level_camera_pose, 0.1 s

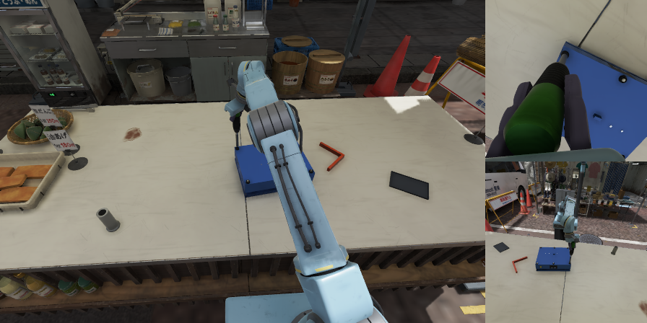R -16 531 773, -24 94 23, 66 -1 75, 30. Base. Camera 794, 0 72 70, 100 0 0
R496633443476594523566499575030 B500500500

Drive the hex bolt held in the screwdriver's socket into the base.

R496634443476594523566499575000
